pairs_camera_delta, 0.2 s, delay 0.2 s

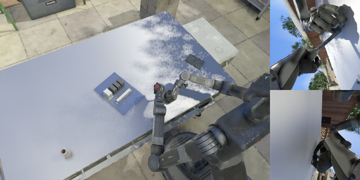R 215 66 1404, -84 35 42, 12 86 -49, 0, tips 18 40 106, 20 52 108, 7 45 63, -10 43 56, -22 42 51. L 130 -32 1321, -55 -55 63, -78 60 -16, 0, tips 35 -62 104, 20 -35 71, 5 -34 71, -9 -30 68, -21 -28 66. Base. Camera 1244, 4 -50 -87

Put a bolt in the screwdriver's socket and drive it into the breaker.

R: position x=-1 y=+1 z=+2 rotation rx=+0.0 ry=+0.1 rz=+0.0 thumb thumb_x=+0 thumb_y=+4 thumb_z=-2 index index_x=+0 index_y=-4 index_z=-3 middle middle_x=+0 middle_y=+0 middle_z=+1 ring ring_x=+0 ring_y=+0 ring_z=+0 little little_x=+1 little_y=-1 little_z=+1 | L: position x=+2 y=+2 z=+3 rotation rx=-0.1 ry=-0.4 rz=+0.1 thumb thumb_x=-2 thumb_y=-4 thumb_z=-1 index index_x=+1 index_y=-8 index_z=-15 middle middle_x=-1 middle_y=-11 middle_z=-16 ring ring_x=-1 ring_y=-10 ring_z=-18 little little_x=-1 little_y=-12 little_z=-19 | base forward=+0 left=+0 turn_left=+0.0
